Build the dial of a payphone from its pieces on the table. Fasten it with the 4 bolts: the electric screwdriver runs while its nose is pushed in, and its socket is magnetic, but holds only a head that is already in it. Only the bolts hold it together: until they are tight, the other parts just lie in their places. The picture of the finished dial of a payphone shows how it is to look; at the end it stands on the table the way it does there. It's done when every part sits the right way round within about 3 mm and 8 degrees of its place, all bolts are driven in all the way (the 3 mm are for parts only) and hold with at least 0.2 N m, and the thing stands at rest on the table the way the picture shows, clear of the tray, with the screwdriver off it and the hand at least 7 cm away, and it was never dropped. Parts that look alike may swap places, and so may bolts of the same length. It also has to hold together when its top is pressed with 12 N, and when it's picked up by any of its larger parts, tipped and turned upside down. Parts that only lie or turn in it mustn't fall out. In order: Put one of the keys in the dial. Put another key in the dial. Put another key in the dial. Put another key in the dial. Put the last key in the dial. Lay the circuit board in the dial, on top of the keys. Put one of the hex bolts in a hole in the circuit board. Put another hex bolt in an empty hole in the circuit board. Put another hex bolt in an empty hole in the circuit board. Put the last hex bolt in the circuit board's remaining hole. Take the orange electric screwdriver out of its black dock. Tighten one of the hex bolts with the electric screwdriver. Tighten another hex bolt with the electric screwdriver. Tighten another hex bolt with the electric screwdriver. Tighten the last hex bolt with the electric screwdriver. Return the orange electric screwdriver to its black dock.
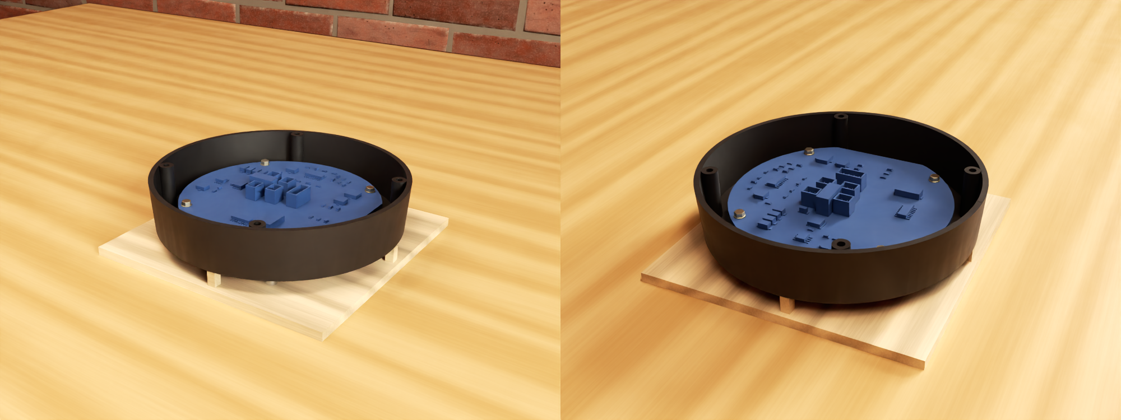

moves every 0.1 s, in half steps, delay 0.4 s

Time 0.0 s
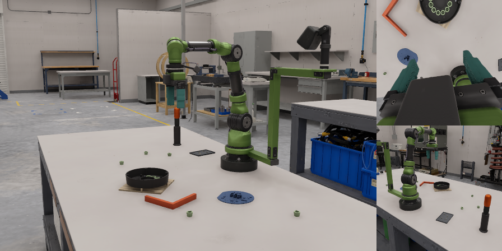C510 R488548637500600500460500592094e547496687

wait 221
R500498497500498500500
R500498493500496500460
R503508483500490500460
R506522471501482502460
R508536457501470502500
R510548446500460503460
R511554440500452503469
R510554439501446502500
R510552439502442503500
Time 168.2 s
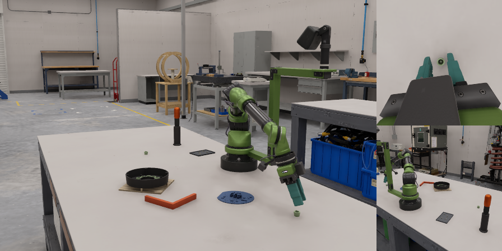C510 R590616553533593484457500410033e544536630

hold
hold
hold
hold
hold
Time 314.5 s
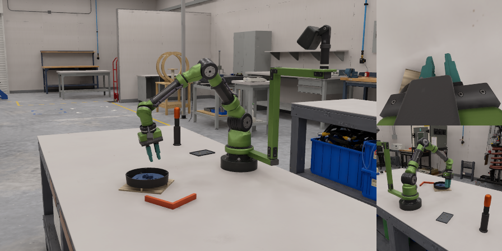C510 R465611674517596521591476535024e520513667

R538502579501452464500
R538504579498454464500
R539506580497456462500
R538506579495458459500
R538504576493458460500
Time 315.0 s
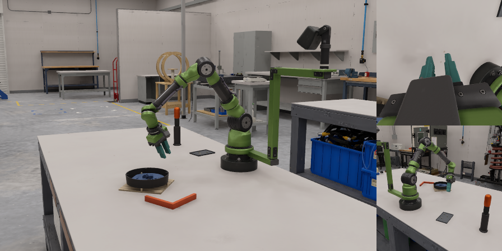C510 R476612697532588535556453568024e517511673

R541502576492458459500
R542502578492460459500
R543502580491464457500
R545504579488464457500
R546504576488466457500
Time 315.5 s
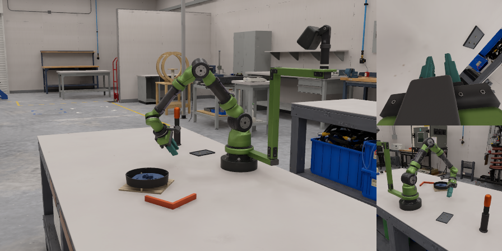C510 R486613719545576547504446584024e513512679

R547506575488470457500
R550506575488472457500
R551508577488474459500
R546508570488478464500
R542508561490484470500
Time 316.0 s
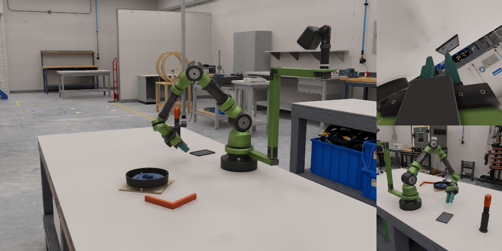C510 R499614740556561557456463582024e507516685

R535508548492488479500
R527508537494492485500
R517508527496494488500
R513510518499496491500
R506512508
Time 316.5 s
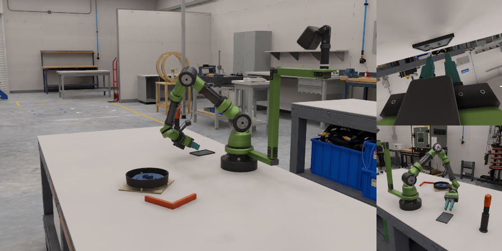C510 R511617759562547563433492573024e500522691

R502512503
R500508500500500500500
hold
hold
hold
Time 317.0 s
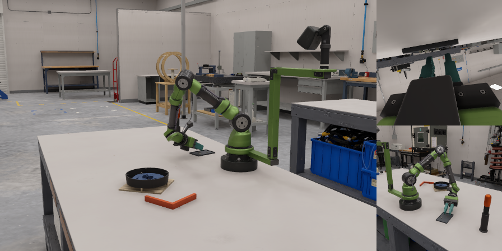C510 R515619764563544564429499571024e497526694

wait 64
R500500500500500500488
R498504501500502500500
R498508501499506498500
R500510500
R500510500
R500508500
R500506500
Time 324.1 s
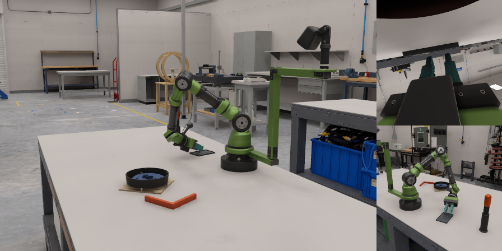C510 R515620765564544564430499571024e496527695

R500504500
hold
hold
R500500500500500500488
hold
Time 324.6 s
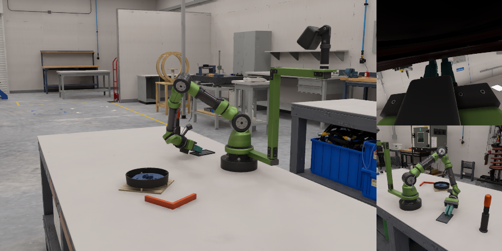C510 R515623764565543562431500573012e494529696

hold
hold
hold
hold
hold
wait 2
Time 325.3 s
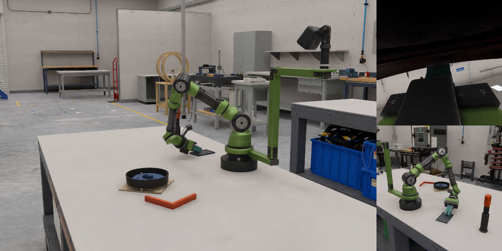C510 R515623764565543562431500573006e494529696

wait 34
R499490498498500501500
R495474494497500502500
R485464479495500504500
R470462460494500505500
R456468440490498507500
R446476426487498509500
R439484416483498510500
R436490413481498511500
R437492410481498514500
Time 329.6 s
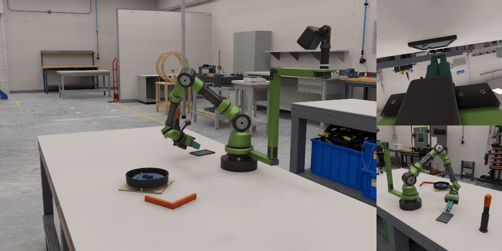C510 R512616760564548560431501572006e500522693

R439494410481496514500
R441496409478496514500
R443498405476496515500
R447498400477496517500
R451498399477496517500
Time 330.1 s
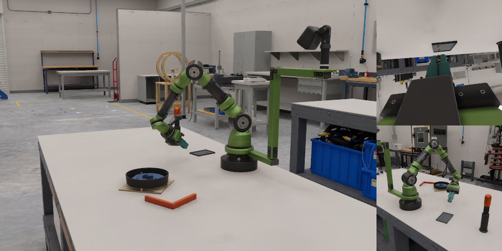C510 R495611737556563553429504570006e508514688

R452498401477496517500
R452498401479494518500
R452498401477494519500
R453498398477494519500
R454498397479494518500
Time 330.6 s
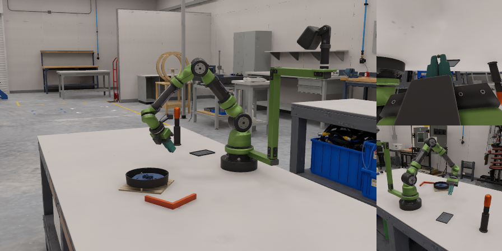C510 R480610710544580541425508566006e512511685

R459500396479494518500
R460500395479494518500
R463500396480494517500
R463498396482494516500
R463498396483496517500
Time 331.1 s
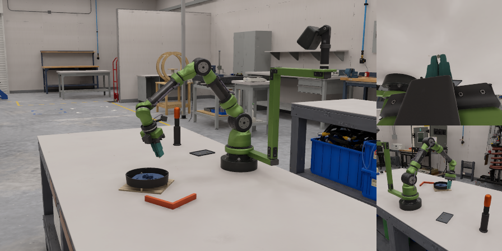C510 R467610683527593525420508560006e514511682

R462498397483496517500
R462498397483496515500
R463500406487496512500
R471504420490496510500
R477508438493498508500
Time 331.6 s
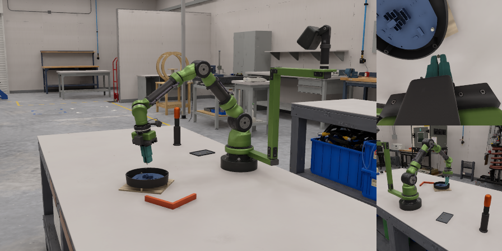C510 R457609654511599509416504554006e513514676

R483512456495498506500
R491518474
R497524490
R499522498
R500516500498500501500
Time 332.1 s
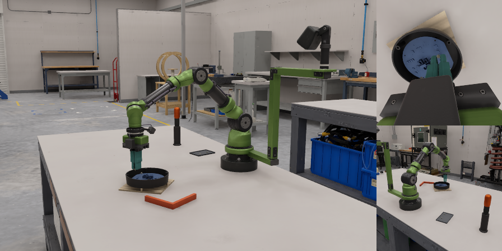C510 R448610630501600498414501551006e509520668

R500510500
hold
hold
hold
hold
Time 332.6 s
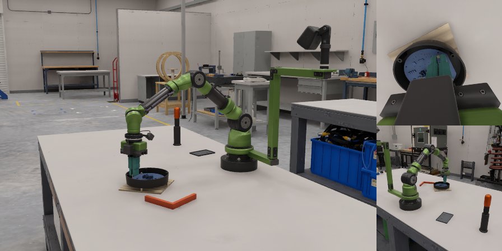C510 R447615626499600496414501550006e507523667

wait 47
R500504500
R502508499
R502510499
R502508499
R500506500
hold
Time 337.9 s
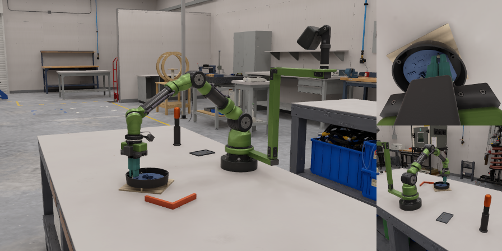C510 R447616626498600496414501550006e507524667

R500502500
hold
hold
hold
R498500501
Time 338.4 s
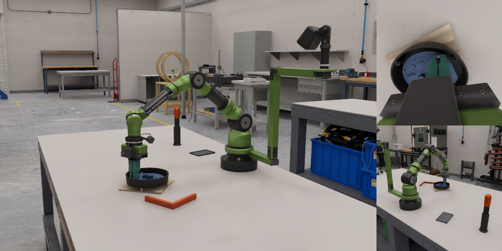C510 R447617626498600496414501550006e506524666

R500502500
hold
hold
hold
hold
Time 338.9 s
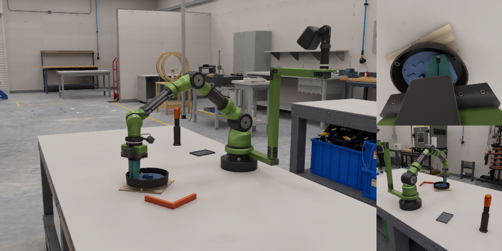C510 R447618626498600496414501550006e506524666

hold
hold
hold
hold
hold
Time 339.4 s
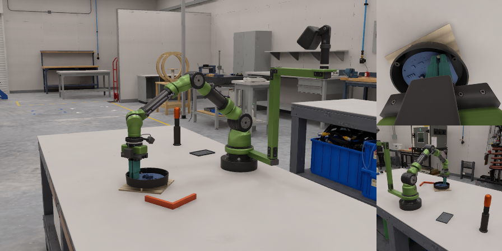C510 R447618626498600496414501550006e506524666

hold
hold
hold
hold
hold
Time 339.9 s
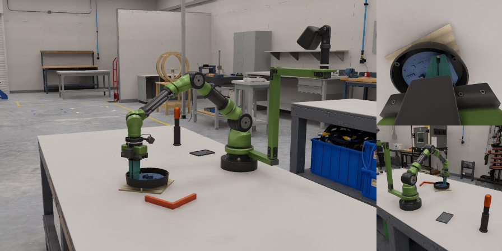C510 R447618626498600496414501550006e506524666

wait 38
R498500501
R498502501
hold
R500502500
hold
hold
hold
hold
hold
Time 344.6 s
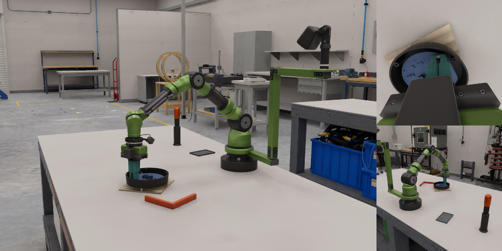C510 R447618626498600496414501550006e506525666

hold
hold
hold
hold
hold
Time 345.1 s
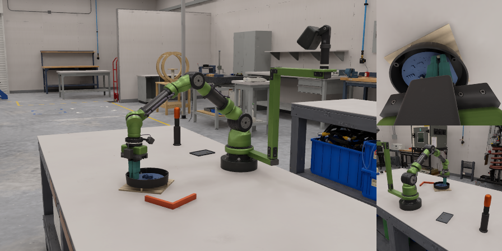C510 R447618626498600496414501550006e506525666

hold
hold
hold
hold
hold
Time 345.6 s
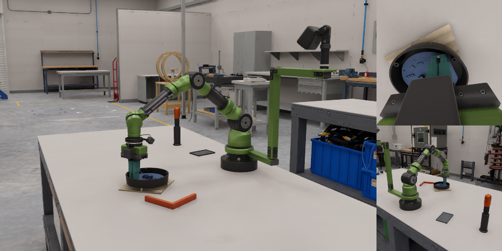C510 R447618626498600496414501550006e506525666

hold
hold
hold
hold
hold
